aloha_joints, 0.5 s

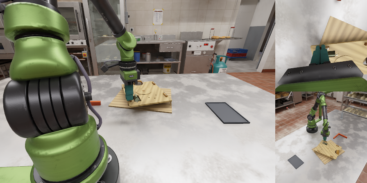R joints -22 23 -44 125 11 48 23, 315 -99 60, 0 -1 -100, 96 28 -1, 6. Camera -174 -122 314, 90 -2 -43, -3 -100 -1
[-0.383, 0.400, -0.776, 2.176, 0.197, 0.837, 0.394, 0.06]

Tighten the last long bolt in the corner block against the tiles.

[-0.479, 0.453, -0.889, 2.168, 0.285, 0.871, 0.803, 0.12]
